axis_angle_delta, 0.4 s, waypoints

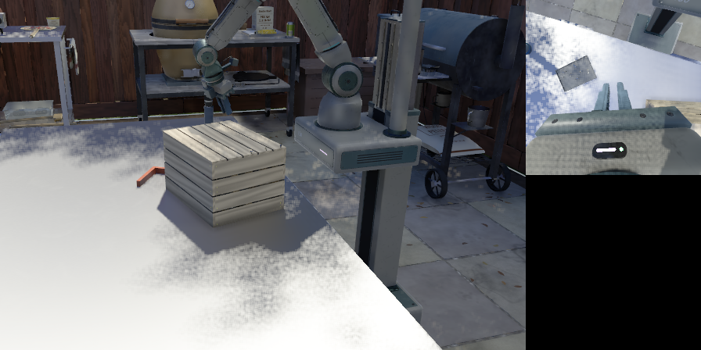R 415 -151 192, -36 -21 -91, -37 93 -6, 13. Base. Camera 855 1555 662, -30 -88 -37, -95 31 2

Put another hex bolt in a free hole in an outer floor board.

position: 0.0 -7.8 -6.0; rotation: 0.09 -0.47 -0.88 25.4
base: 0.0 0.0 0.0
